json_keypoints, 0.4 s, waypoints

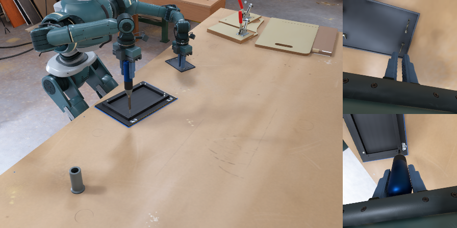R 454 -284 232, 0 -1 -100, 99 -17 0, 35. L 437 222 35, 0 0 -100, 91 -42 0, 11. Base. Camera 1247 -1395 991, -39 72 -58, 88 48 2
{"right": {"points": [454.3, -283.0, 351.5, 427.1, -279.8, 231.5, 481.3, -289.0, 231.6]}, "left": {"points": [437.0, 221.7, 155.4, 451.3, 215.4, 35.5, 423.4, 228.2, 35.4]}, "base": [0.0, 0.0, 0.000]}

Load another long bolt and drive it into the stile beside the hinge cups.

{"right": {"points": [454.6, -280.0, 352.0, 444.8, -279.8, 232.0, 464.5, -283.2, 232.0]}, "left": {"points": [439.3, 227.1, 153.4, 453.8, 220.8, 33.5, 425.9, 233.6, 33.4]}, "base": [0.0, -0.1, 0.000]}
